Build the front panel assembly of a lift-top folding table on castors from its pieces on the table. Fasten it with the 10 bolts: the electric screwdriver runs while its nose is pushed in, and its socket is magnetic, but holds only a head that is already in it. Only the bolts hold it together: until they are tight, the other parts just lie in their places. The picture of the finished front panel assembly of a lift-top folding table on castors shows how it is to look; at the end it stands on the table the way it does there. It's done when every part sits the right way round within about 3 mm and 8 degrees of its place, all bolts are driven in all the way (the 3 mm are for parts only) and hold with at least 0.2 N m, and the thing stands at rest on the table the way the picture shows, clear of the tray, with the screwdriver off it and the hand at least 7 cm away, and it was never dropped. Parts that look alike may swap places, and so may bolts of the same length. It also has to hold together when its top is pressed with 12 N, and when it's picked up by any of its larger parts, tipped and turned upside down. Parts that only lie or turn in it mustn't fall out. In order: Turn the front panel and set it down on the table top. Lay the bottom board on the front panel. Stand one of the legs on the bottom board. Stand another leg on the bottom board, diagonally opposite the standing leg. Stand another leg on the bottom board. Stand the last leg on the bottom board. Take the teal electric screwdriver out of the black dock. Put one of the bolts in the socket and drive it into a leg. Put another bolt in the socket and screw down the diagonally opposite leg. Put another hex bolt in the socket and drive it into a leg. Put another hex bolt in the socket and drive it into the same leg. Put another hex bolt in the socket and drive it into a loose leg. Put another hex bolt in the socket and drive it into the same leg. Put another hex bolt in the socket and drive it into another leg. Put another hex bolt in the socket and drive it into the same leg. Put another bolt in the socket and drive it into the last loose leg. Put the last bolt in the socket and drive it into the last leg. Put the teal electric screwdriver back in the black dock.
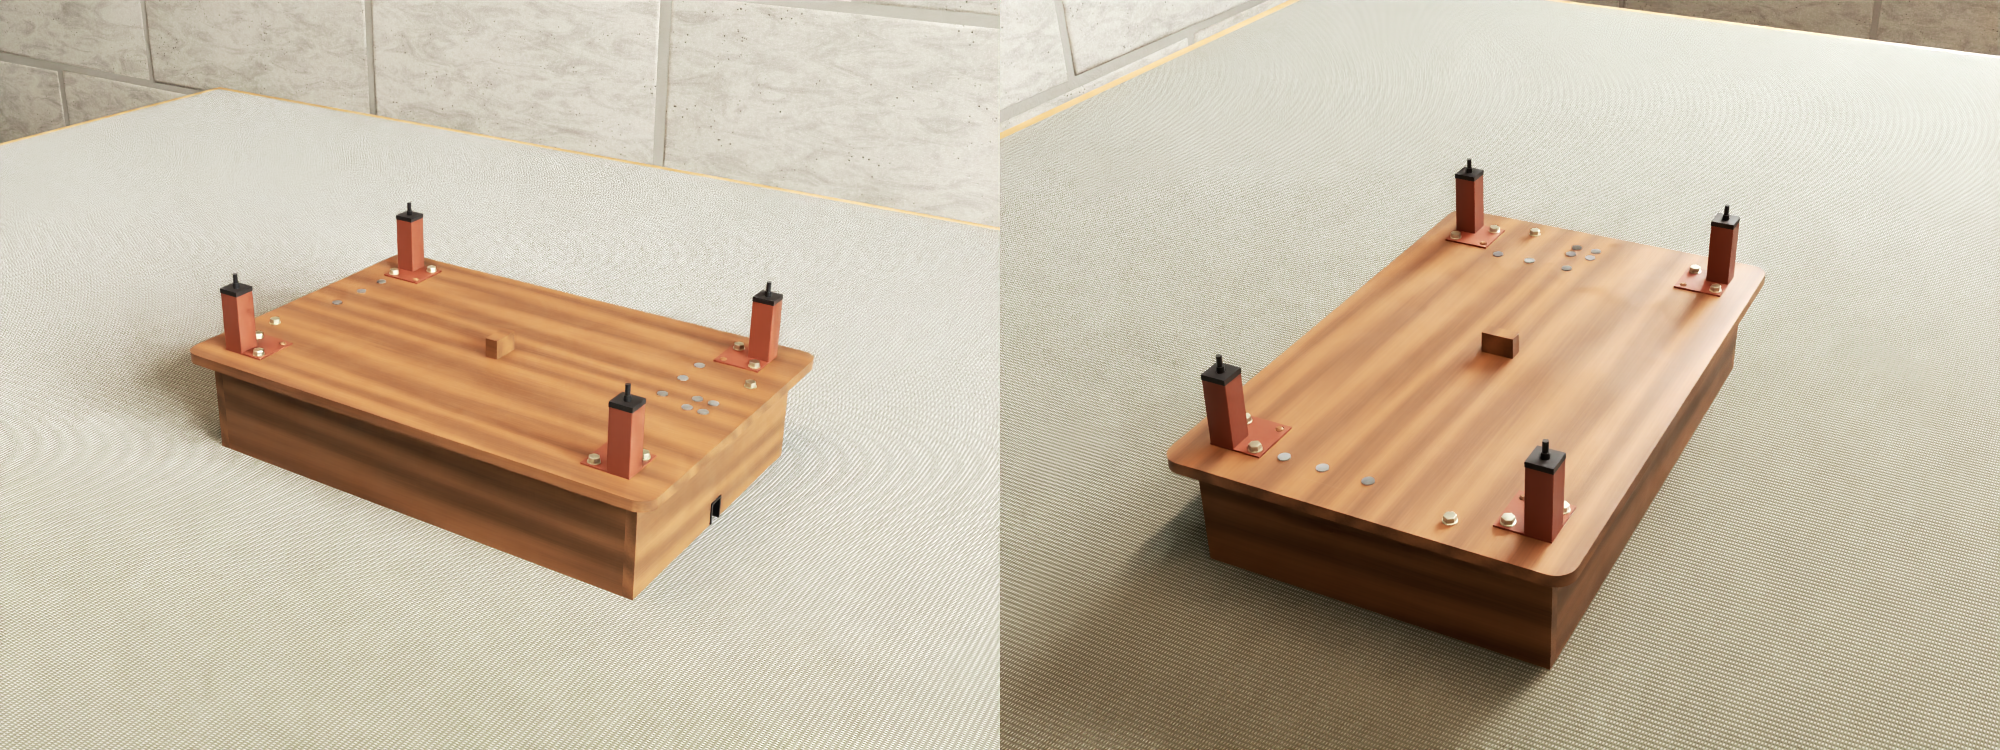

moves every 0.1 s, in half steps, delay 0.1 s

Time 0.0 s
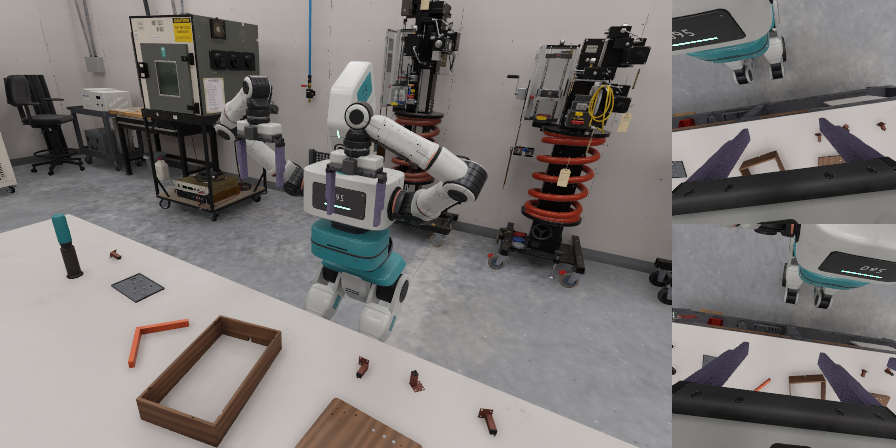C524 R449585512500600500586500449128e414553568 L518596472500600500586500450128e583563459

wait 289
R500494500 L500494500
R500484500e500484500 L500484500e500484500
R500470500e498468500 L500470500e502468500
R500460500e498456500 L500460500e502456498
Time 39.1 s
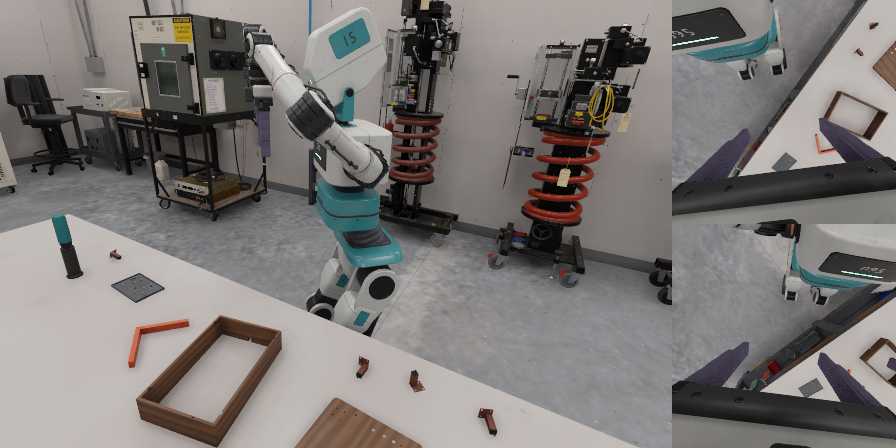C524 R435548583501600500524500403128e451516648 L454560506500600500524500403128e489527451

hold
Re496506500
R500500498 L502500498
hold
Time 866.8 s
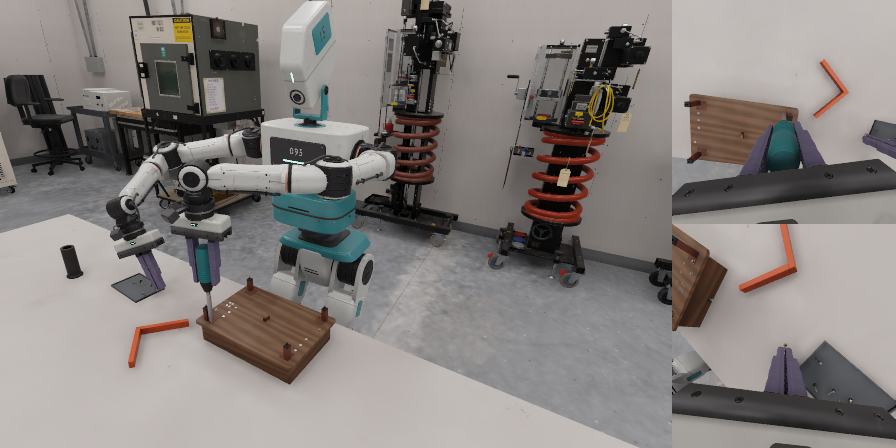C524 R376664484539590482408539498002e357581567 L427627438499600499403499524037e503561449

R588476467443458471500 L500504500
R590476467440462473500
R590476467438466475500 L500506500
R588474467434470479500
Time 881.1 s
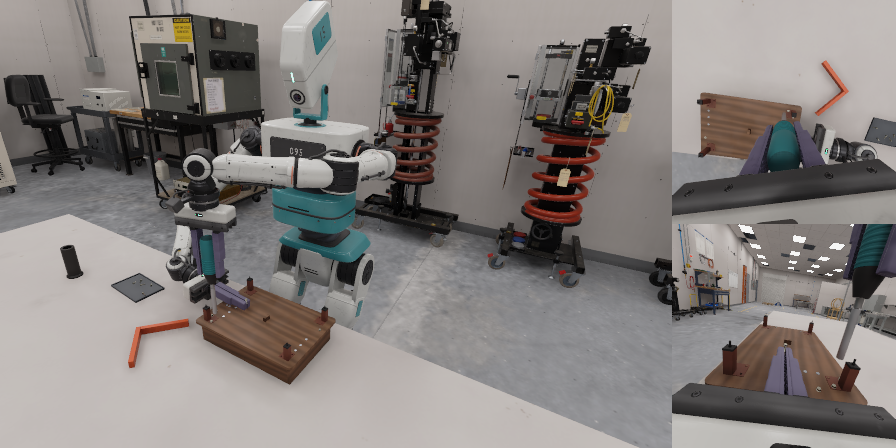C524 R447654453586511451450500413002e380621556 L432619437499600499403499524037e506558447

L548480546
L549488560
L547494562
L538502553
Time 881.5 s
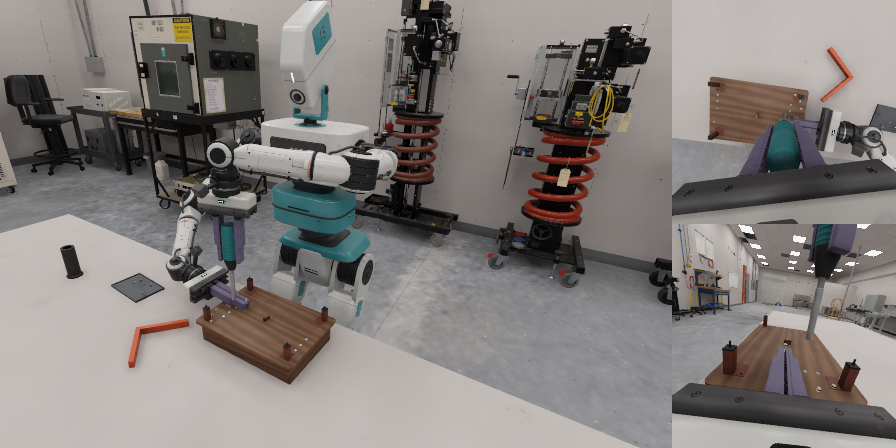C524 R447654453586511451450500413002e380621556 L442616448498600498403499524037e517556444

L527510536
L514514519
L504512506
L500508500
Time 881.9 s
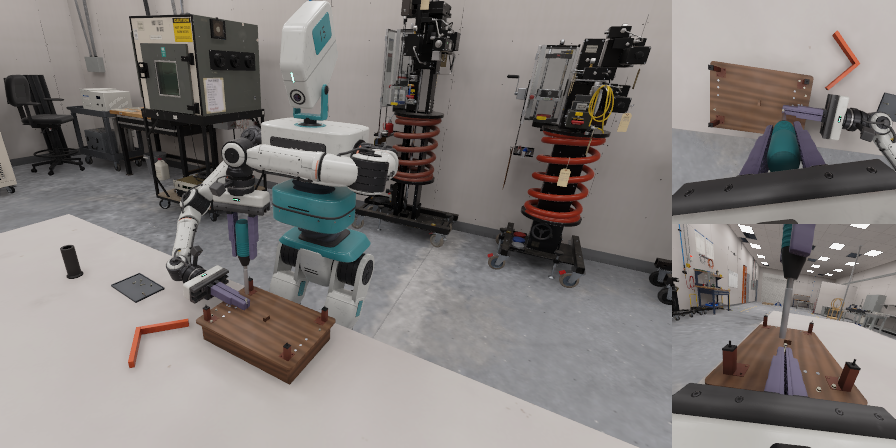C524 R447654453586511451450500413002e380621556 L447618455499600499403499524037e522556442

hold
hold
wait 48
L500500494
L499504490
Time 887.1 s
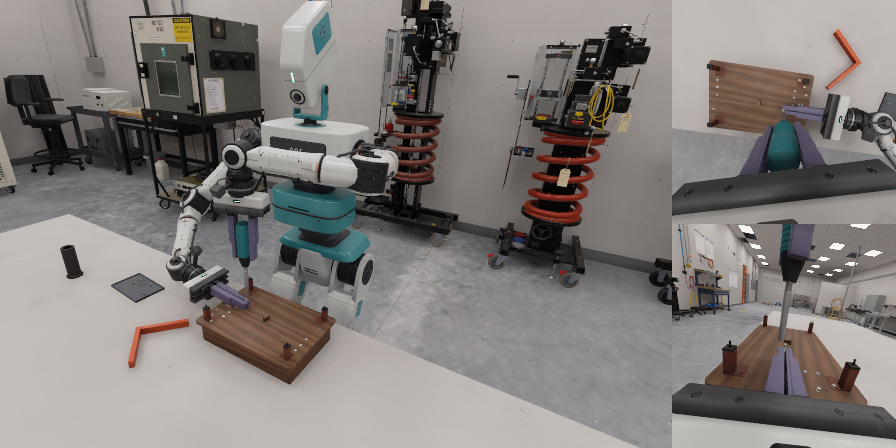C524 R447654453586511451450500413002e380621556 L447618455499600499403499524037e522557442

L497508488
L497510486
L497510490
L500508494
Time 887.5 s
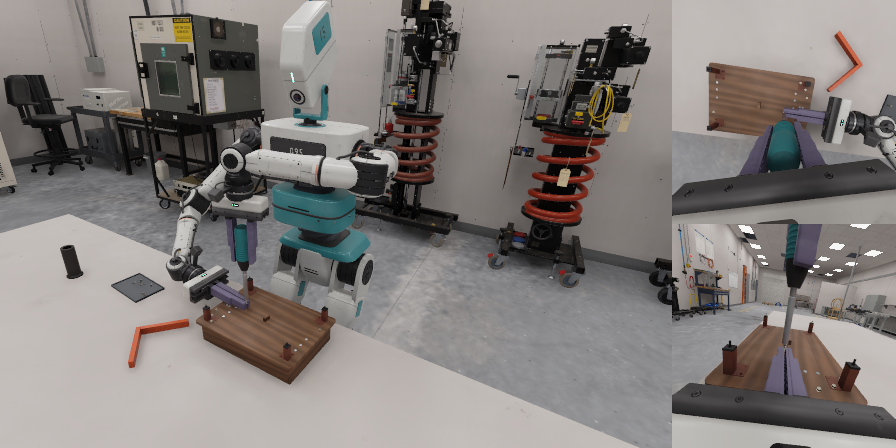C524 R447654453586511451450500413002e380621556 L447620453499600499403499523037e522558442

L500510498
L500514498
L500514498
L500516498
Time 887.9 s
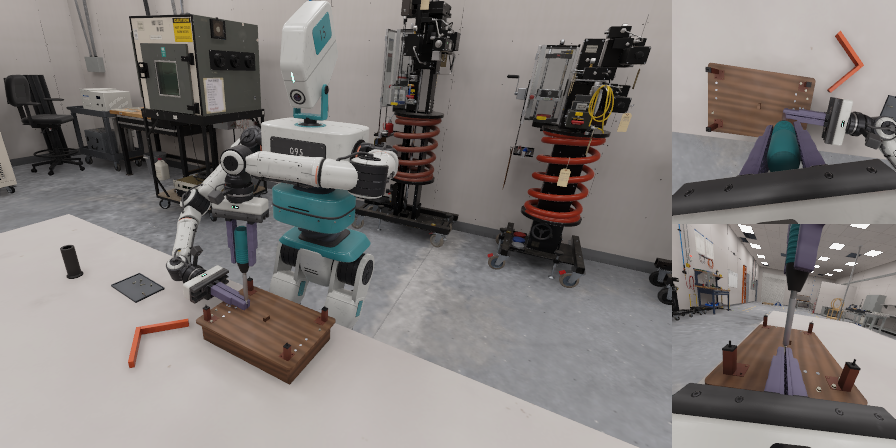C524 R447654453586511451450500413002e380621556 L447621453499600499403499523037e522558442

R498524502504502506504
hold
hold
R498526502504500506504 L500504500
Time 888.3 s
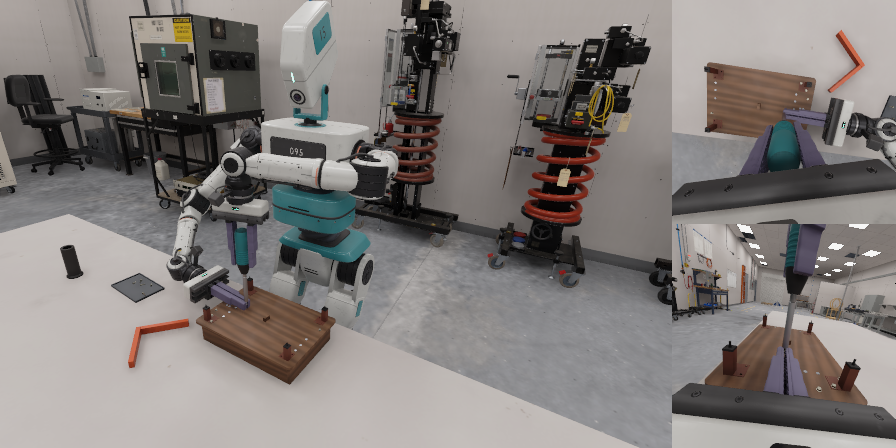C524 R447654453586511450450500414002e380621556 L447622453499600499403499523037e522559442

R498524502 L500500500
L498498500
R498524502504500506504
hold
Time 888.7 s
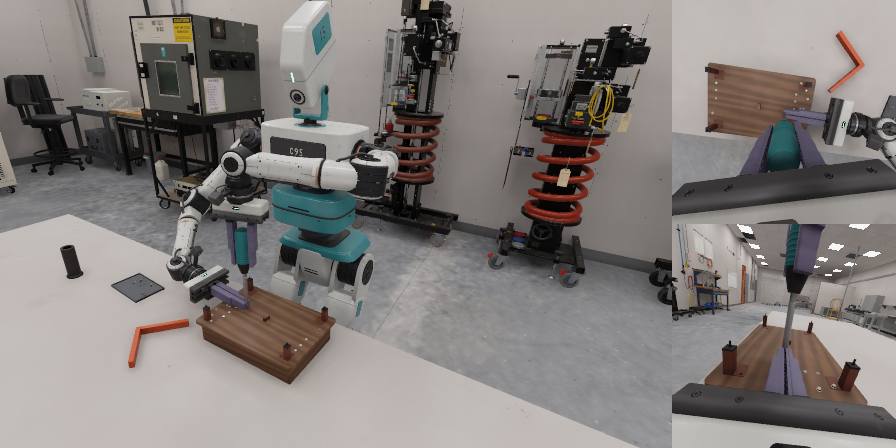C524 R447654453586511450450499413001e380621556 L447622453499600499403500523037e522559442

hold
hold
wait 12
R498526502507500507514
R498526502507500507512
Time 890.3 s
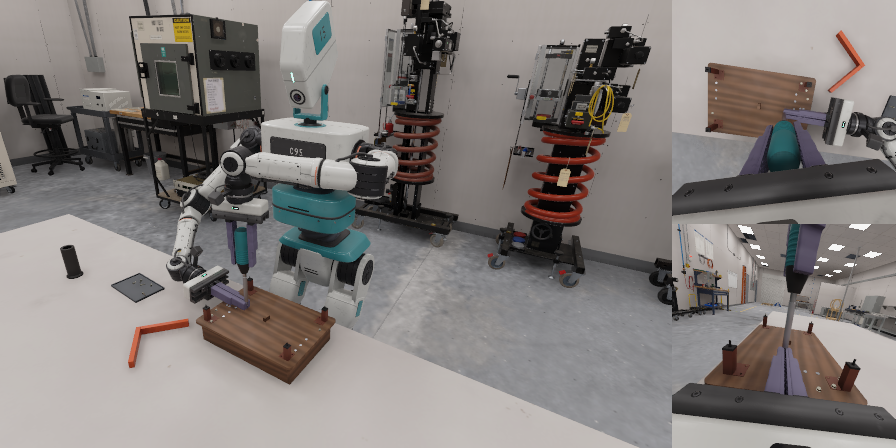C524 R447654453586511450450499413001e380621556 L447622453499600499403500524037e521558442

hold
R498524502504502506500
L500500498
hold
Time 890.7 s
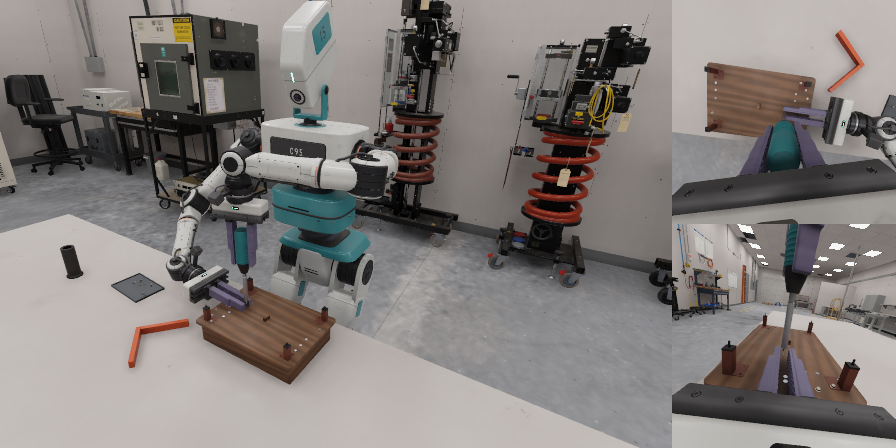C524 R447654452586511450450500413013e380621556 L447622453499600499403499524037e522559442

hold
hold
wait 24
R498522504 L500496498
R498518504 L500492498
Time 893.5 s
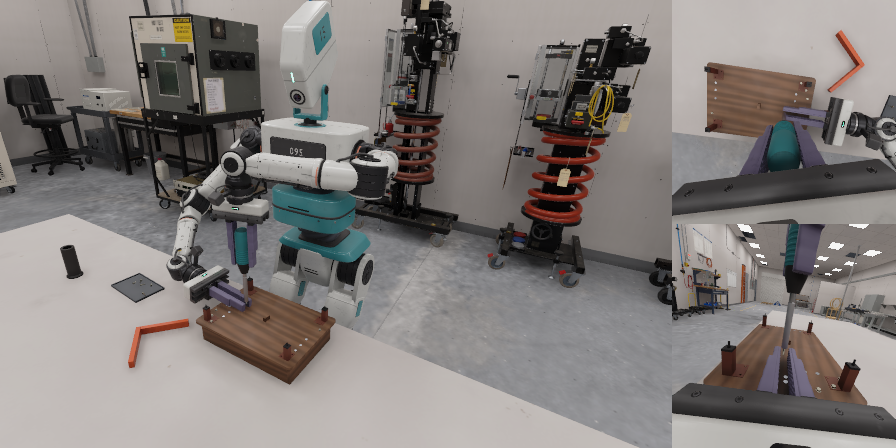C524 R447654452586511450450500414013e380621556 L447622453499600499403499524037e522559442

R496512504 L500486498
R495504506 L498482500
R489498509 L496480502
R481492512 L497482508
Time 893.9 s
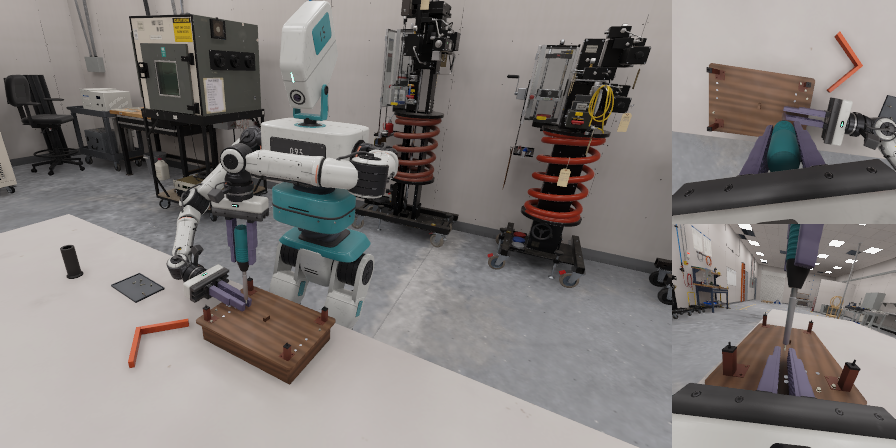C524 R447654453586513450450500414013e378619557 L447619453499600499403499523037e521557442

R467488517 L493490515
R454490524 L490498521
R441492535 L488502525
R427492540500498502500 L488502527
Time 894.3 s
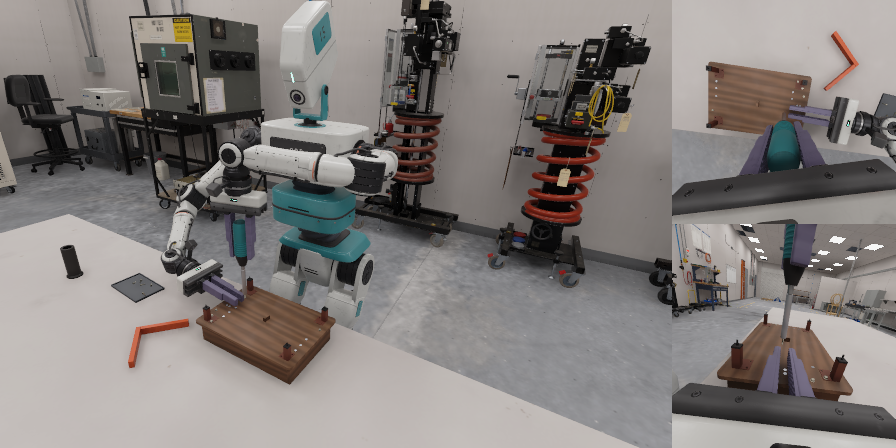C524 R440652457585515450449500414013e375617561 L445618455499600499403499523037e520556443

R415498545503498512500 L488502529
R409506546506498526496e457444536 L488504529
R405516546511496541500 L488504529
R401528546517494555496 L488504529
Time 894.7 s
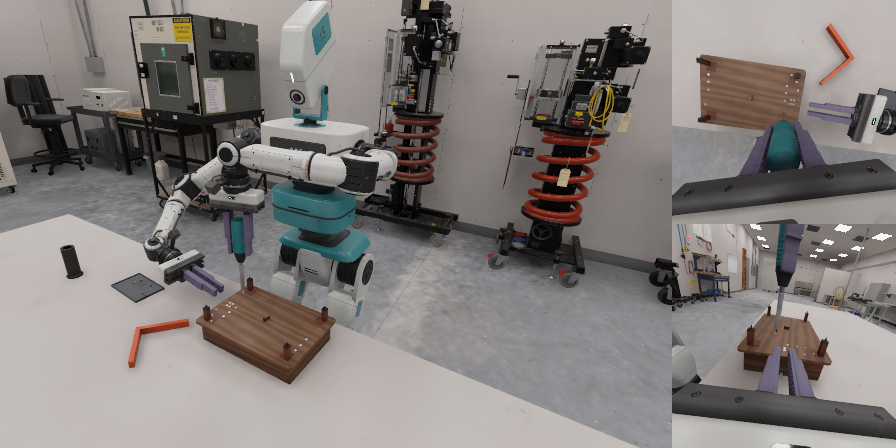C524 R422652466584524451450497413013e368609569 L443619462499600499403499523037e516556444

R399534546521492564496 L494508527
R398536549522490570500 L498510524
R398534549524488570500 L502512524
R394530549526486570500 L504514524
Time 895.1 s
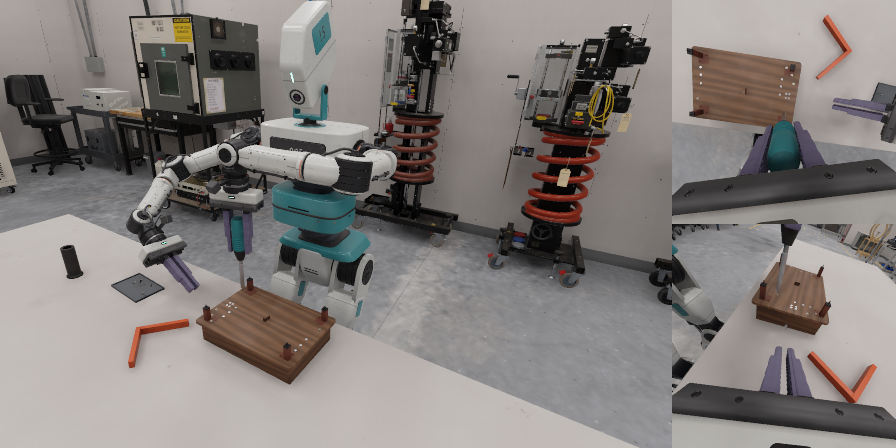C524 R400658477565566462459488410009e360592574 L441621467499600499403499523037e513557445

R389528547528484570500 L505510518
R387526543530484568500 L505506512
R397522539529486562500 L502502506
R413516535526486552500e499484464
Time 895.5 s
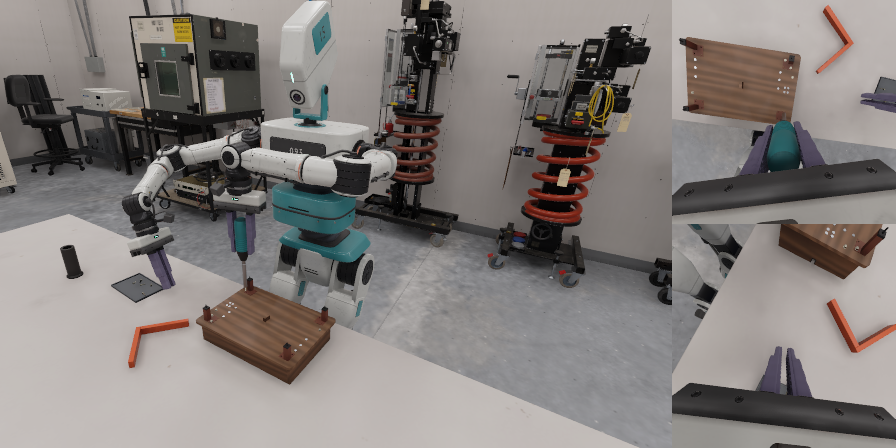C524 R376664487525595484475490404006e357584571 L442623471499600499403499524037e513558445

R438510525521490536500
R459506515514494525500
R481504510507496513500
hold
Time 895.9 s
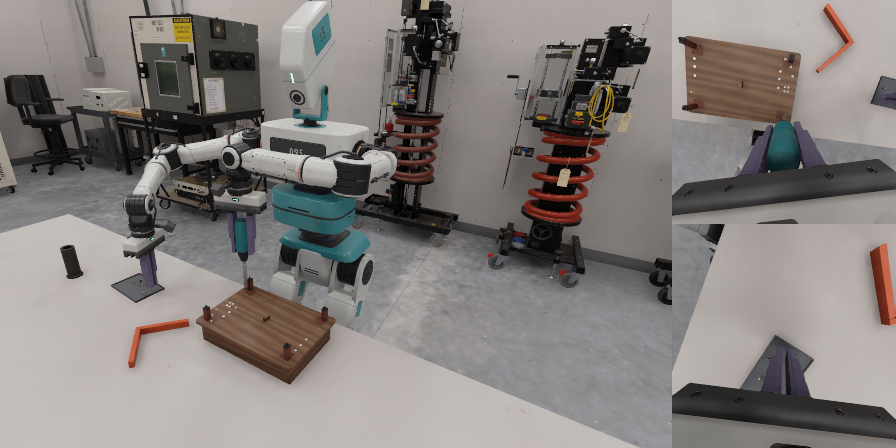C524 R362667493497600500483499401007e357582566 L442623472499600499403499524037e513558445

hold
hold
hold
hold
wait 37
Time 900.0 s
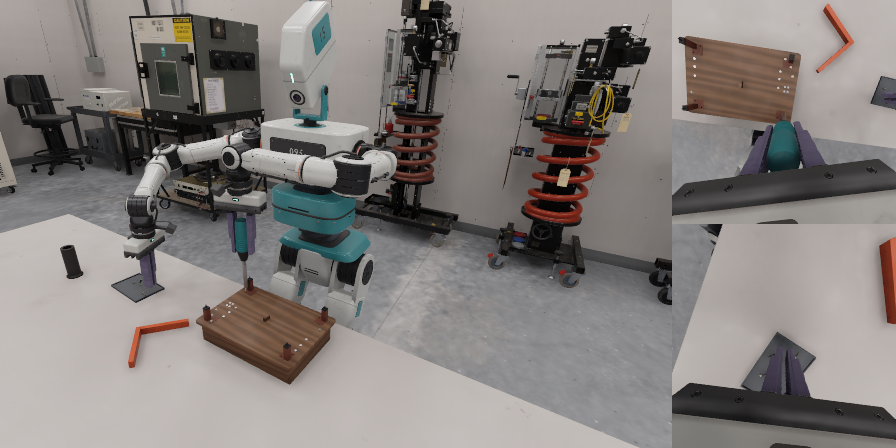C524 R361667493495600501484500401007e357582565 L442623472499600499403499524037e513558445

hold
hold
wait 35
L500500500
L498504500
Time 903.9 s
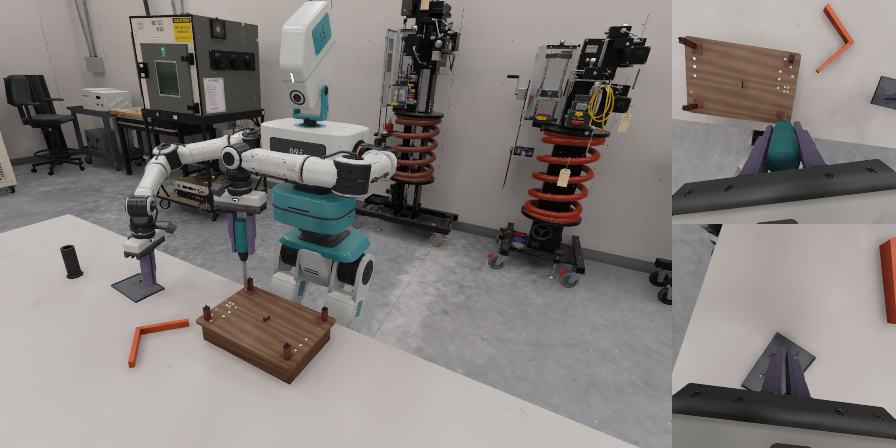C524 R361667493495600501484500401007e357582565 L442623472499600499403499524037e513558445

L498506500
L500504500
L500502500
L500504500
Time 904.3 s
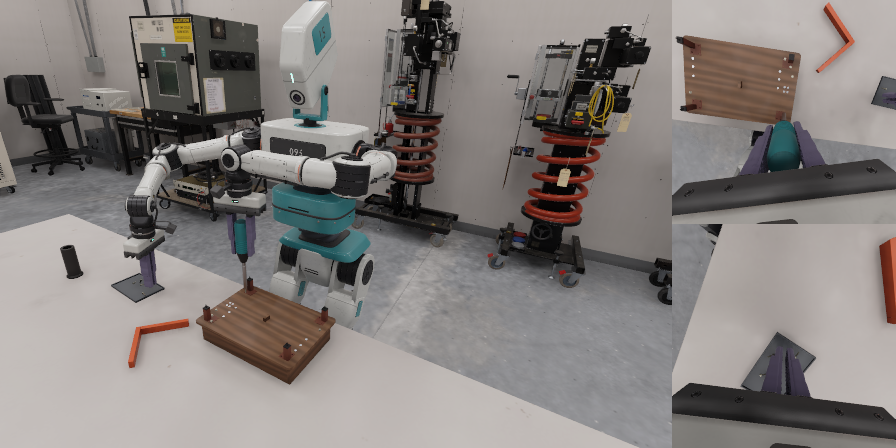C524 R361667493495600501484500401007e357582565 L442625472499600499403499523037e513559445

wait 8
L500504502
L500504504
hold
L502502504
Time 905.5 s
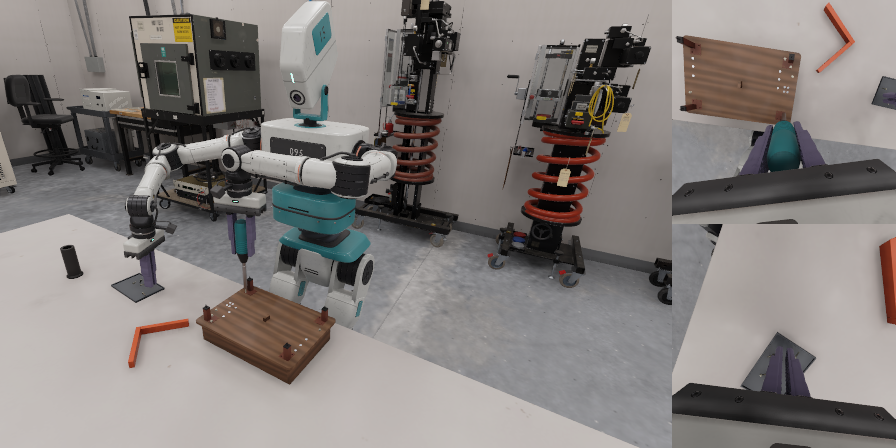C524 R361667493495600501484500401007e357582565 L442625472499600499403499523037e512559445

hold
hold
hold
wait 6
L502502506
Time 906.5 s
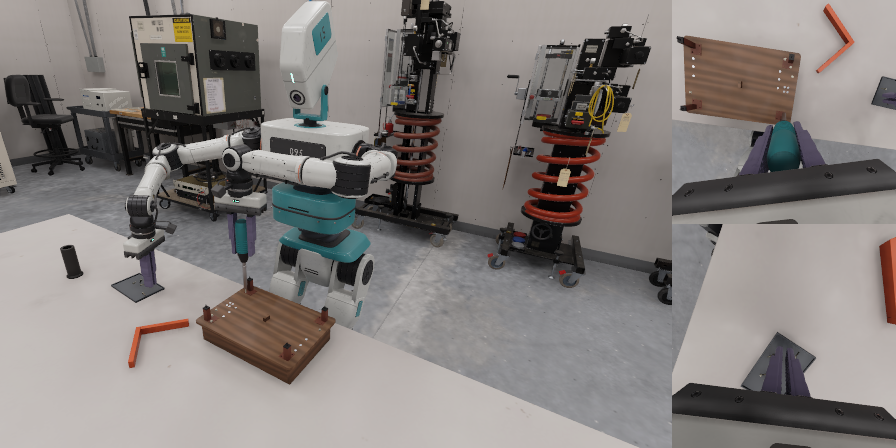C524 R361667493495600501484500401007e357582565 L442625472499600498403499523037e512559445

hold
L502502506
R500498500
hold
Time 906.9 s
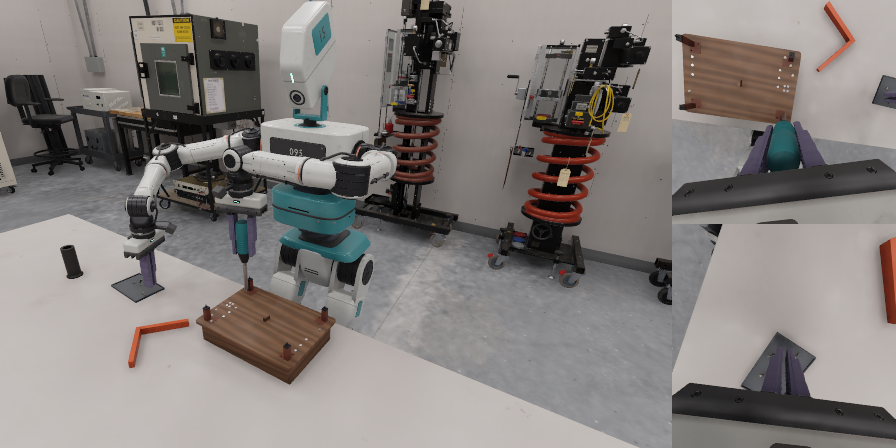C524 R361667493495600501484500401007e357582565 L442625473499600498403499523037e513559445

hold
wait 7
L500498500
L500500498
L498504498
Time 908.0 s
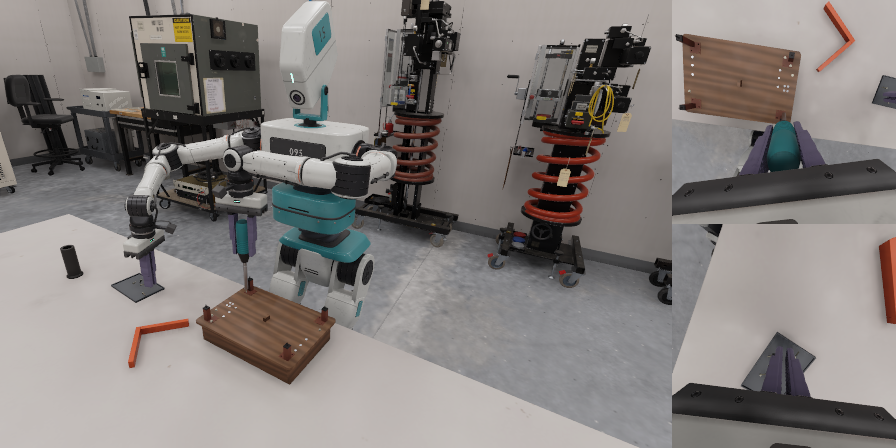C524 R361667493495600501484500401007e357582565 L442625473499600499403499524037e513559445

L500506498
L500506500
L502504500
L502504500
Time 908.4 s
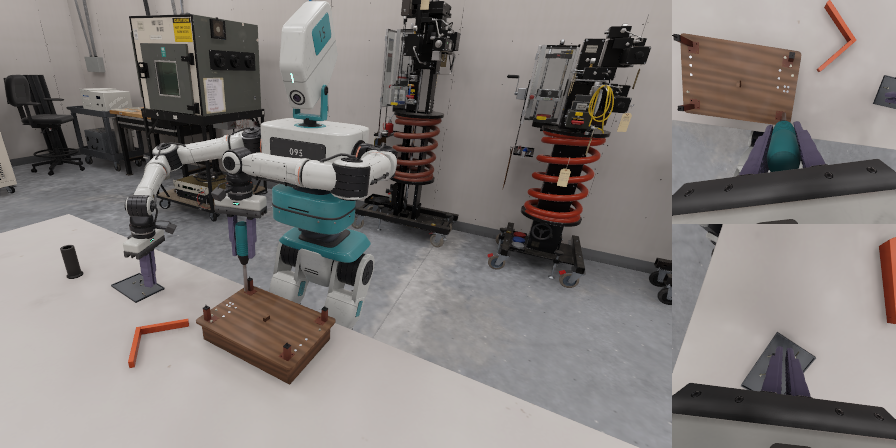C524 R361667493495600501484500401007e357582565 L442627472499600499403499524037e512560444

hold
hold
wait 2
L500504500
hold
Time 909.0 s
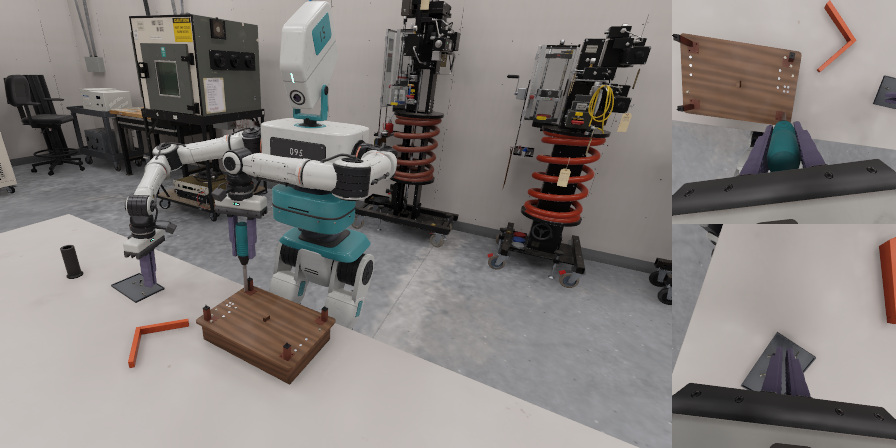C524 R361667493495600501484500401007e357582565 L442627472499600499403499524037e513560444

L500506500
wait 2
L500504502
hold
L500506502
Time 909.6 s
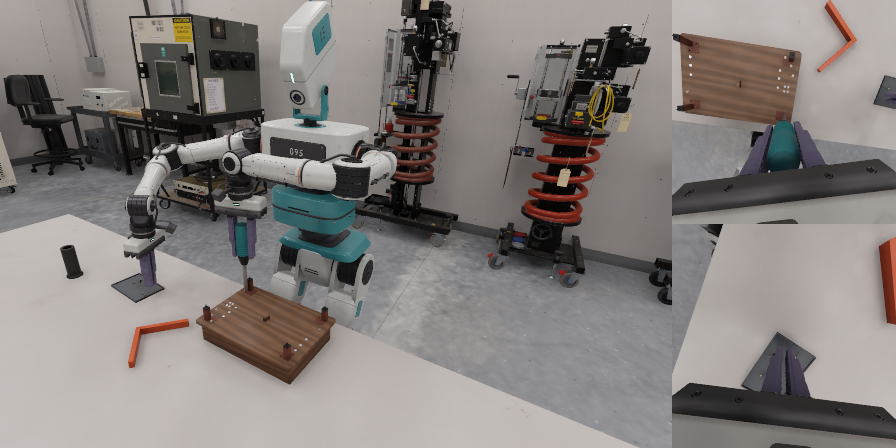C524 R361667493495600501484500401007e357582565 L442627472499600499403499523037e512560444

hold
hold
hold
L500504500
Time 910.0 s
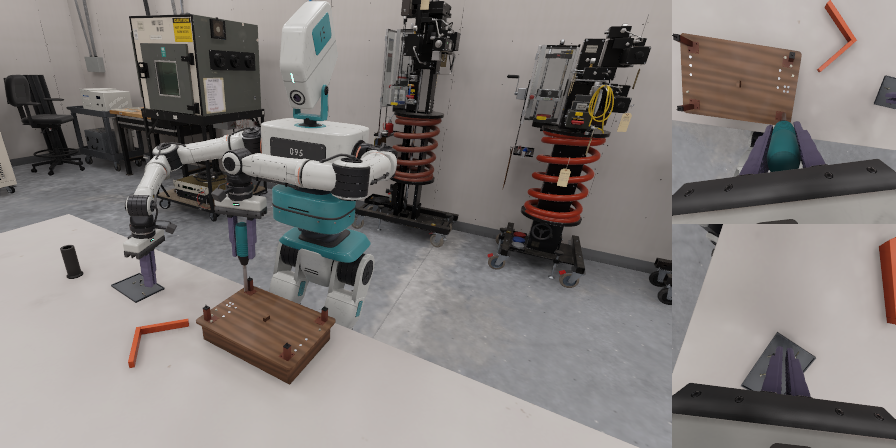C524 R361667493495600501484500401007e357582565 L442627472499600499403499523037e512560444

hold
hold
L500506500
hold
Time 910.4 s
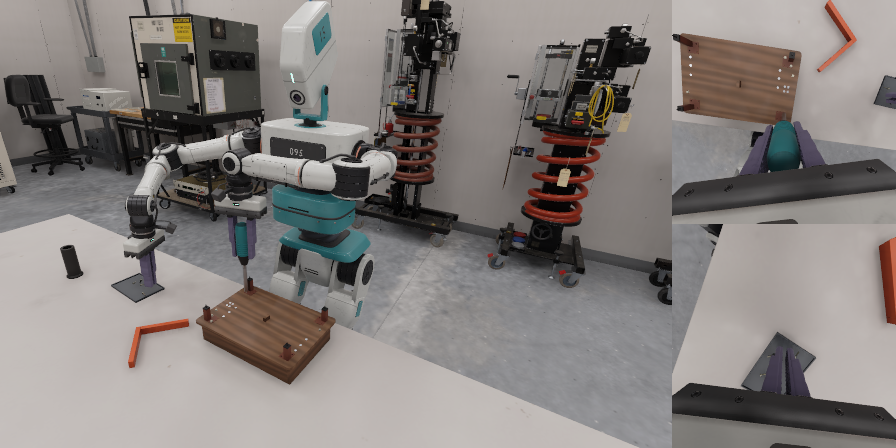C524 R361667493495600501484500401007e357582565 L442627472499600499403500524037e512560444

hold
L500506500
hold
hold
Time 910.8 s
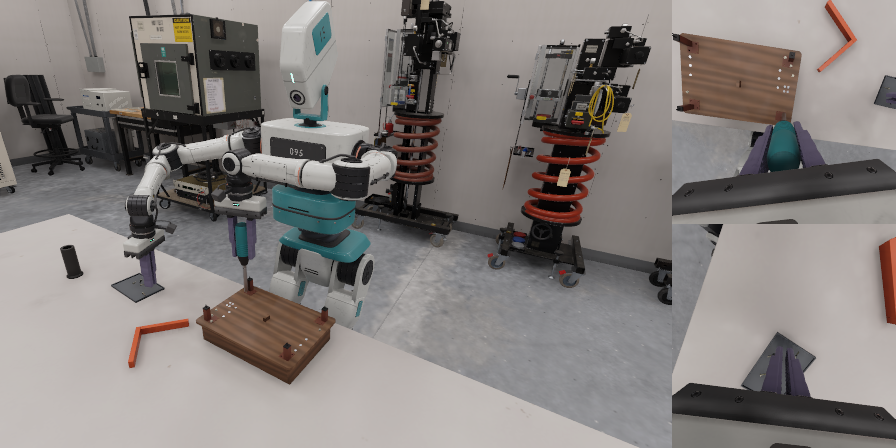C524 R361667493495600501484500401007e357582565 L442627472499600499403500524037e512560444

L500506500
hold
hold
L500506500
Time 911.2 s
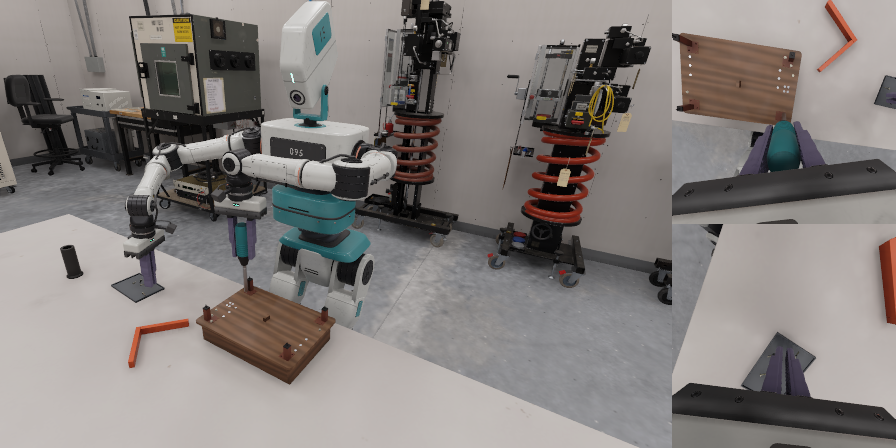C524 R361667493495600501484500401007e357582565 L442627472499600499403500523037e512560444

hold
hold
hold
L500506500
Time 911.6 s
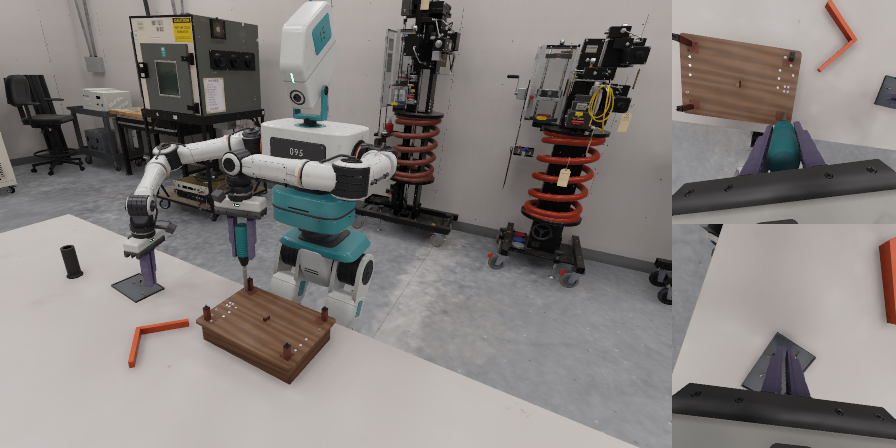C524 R361667493495600501484500401007e357582565 L442627472499600499403500523037e512560444

hold
hold
L500506500
hold
